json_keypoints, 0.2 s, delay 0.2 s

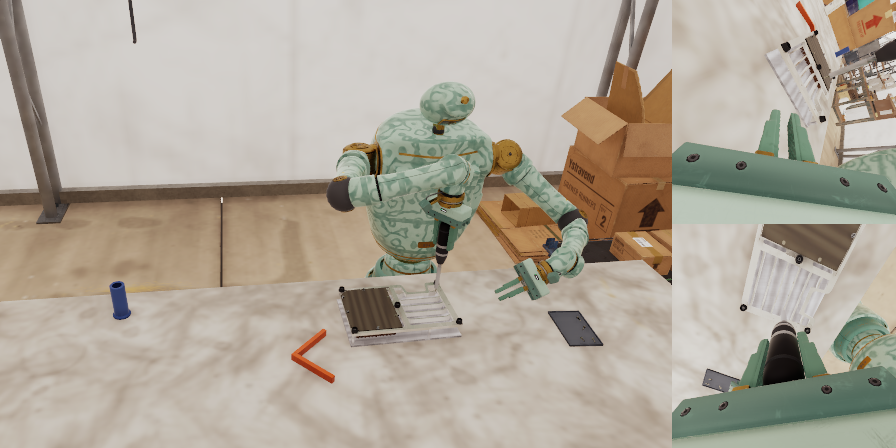R 477 -81 242, 0 0 -100, -82 -57 0, 34. L 499 110 71, 4 -90 -43, -68 -34 65, 11. Base. Camera 1696 -625 1013, -86 17 -49, 17 98 4
{"right": {"points": [476.0, -80.8, 361.5, 498.8, -65.2, 241.6, 454.2, -96.0, 241.4]}, "left": {"points": [493.9, 217.8, 122.2, 488.3, 104.2, 80.9, 509.6, 115.0, 60.4]}, "base": [0.0, 0.0, 0.000]}

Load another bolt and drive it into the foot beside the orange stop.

{"right": {"points": [481.3, -170.1, 355.7, 489.6, -164.8, 235.7, 473.1, -176.2, 235.7]}, "left": {"points": [515.3, 245.2, 140.1, 518.9, 141.8, 77.4, 522.4, 161.5, 53.0]}}
